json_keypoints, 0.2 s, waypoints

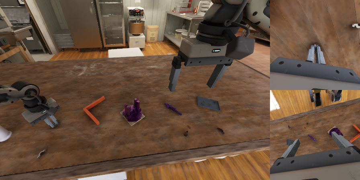R 347 -206 284, 0 0 -100, -1 100 0, 110. L 467 339 12, 0 0 -100, -74 67 0, 7. Base. Camera 123 -11 474, 76 -10 -65, -13 -99 0
{"right": {"points": [347.2, -205.9, 404.0, 347.6, -270.5, 283.7, 346.9, -140.5, 284.2]}, "left": {"points": [467.2, 338.9, 132.0, 457.4, 348.2, 12.0, 477.5, 329.9, 12.0]}, "base": [0.0, 0.0, 0.000]}

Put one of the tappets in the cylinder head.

{"right": {"points": [347.8, -205.7, 403.8, 348.1, -270.3, 283.6, 347.4, -140.3, 284.0]}, "left": {"points": [467.1, 339.1, 130.0, 459.8, 345.8, 10.0, 474.7, 332.3, 10.0]}, "base": [0.1, -0.1, 0.000]}
